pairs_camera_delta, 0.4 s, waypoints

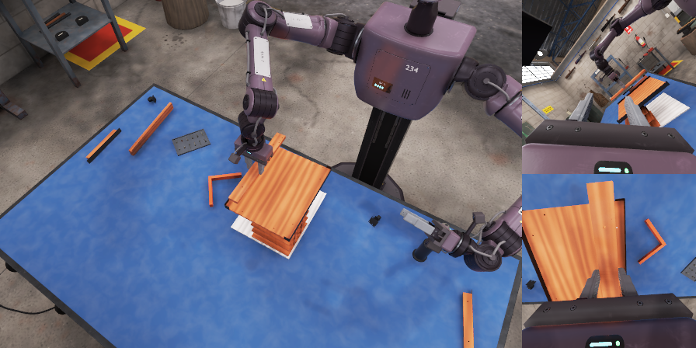R -18 -21 1152, 4 56 83, -86 -40 32, 34. L 390 111 943, -85 -50 17, 24 -8 97, 58. Base. Camera 1186, -4 -56 -83

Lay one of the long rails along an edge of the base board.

R: position x=+2 y=+9 z=+13 rotation rx=+0.0 ry=-0.3 rz=-0.4 grip=-34 | L: position x=+0 y=+0 z=+0 rotation rx=+0.0 ry=+0.0 rz=+0.1
